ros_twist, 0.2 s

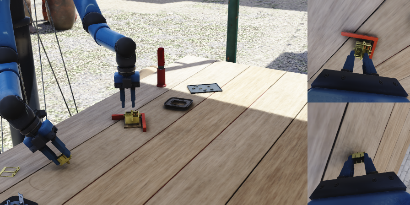R 612 -470 44, 47 36 -81, 64 49 59, 32. L 605 -91 86, 2 -2 -100, 82 57 0, 27. Base. Camera 1517 -1319 740, -50 77 -39, 84 54 -2

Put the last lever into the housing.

right_twist: {linear: {x: 0.003, y: 0.002, z: 0.084}, angular: {x: 0.00, y: 0.00, z: 0.00}}
right_gripper: {position: 0.000}
left_twist: {linear: {x: 0.000, y: 0.000, z: 0.000}, angular: {x: 0.00, y: 0.00, z: 0.00}}
left_gripper: {position: 0.027}
cmd_vel: {linear: {x: 0.000, y: 0.000}, angular: {z: 0.00}}
